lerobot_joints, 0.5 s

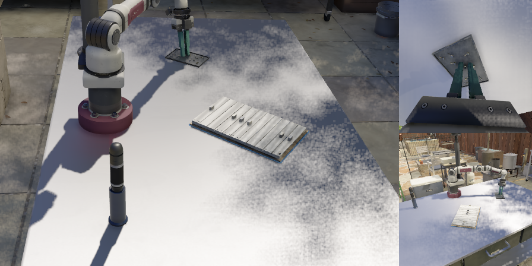R joints -62 80 29 -40 95 99, 295 457 17, 11 -22 -97, 89 46 0, 11. Camera 69 -1439 925, 13 82 -56, 99 -12 7
{"j1.pos": -62.3, "j2.pos": 79.9, "j3.pos": 28.6, "j4.pos": -40.2, "j5.pos": 95.2, "j6.pos": 98.9, "grip.pos": 14}

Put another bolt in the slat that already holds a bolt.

{"j1.pos": -62.3, "j2.pos": 80.1, "j3.pos": 28.3, "j4.pos": -40.2, "j5.pos": 95.3, "j6.pos": 98.9, "grip.pos": 0}
